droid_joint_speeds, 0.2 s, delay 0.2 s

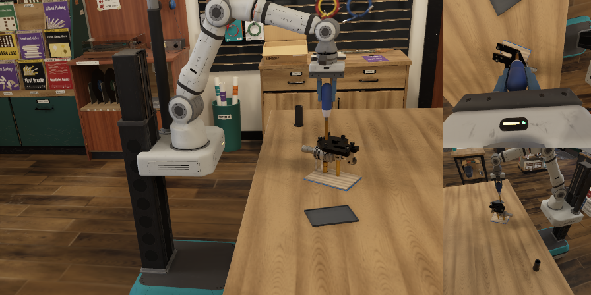R joints 14 22 85 -1 73 -97, 594 -133 327, 1 -1 -100, -99 11 -1, 34. Torso joints 455. Base. Camera 529 -1617 758, -19 91 -38, 98 18 -7

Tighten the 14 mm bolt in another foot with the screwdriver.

[0.01, 0.00, 0.05, 0.00, -0.04, -0.01, 1.00, 0.000, 0.000, 0.000, 0.00]
